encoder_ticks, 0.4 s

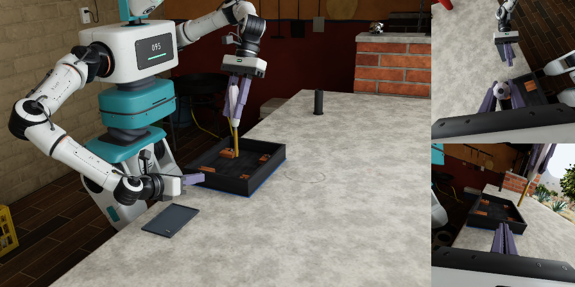R joints 52 71 -90 87 -7 55 -133, 428 -220 78, 20 94 -27, 97 -16 16, 2. L joints 112 2 -109 65 -43 66 131, 493 -118 253, -9 -42 -90, -98 21 0, 29. Torso joints 336. Base. Camera 1050 -1151 637, -48 80 -38, 87 49 -5
2641,2856,1026,3040,1973,2677,537,2,3322,2071,805,2786,1558,2804,3534,29,336,0,0,2048

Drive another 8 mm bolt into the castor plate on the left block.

2600,2809,1039,3017,2060,2697,565,0,3346,1993,814,2815,1559,2752,3626,0,336,0,0,2048
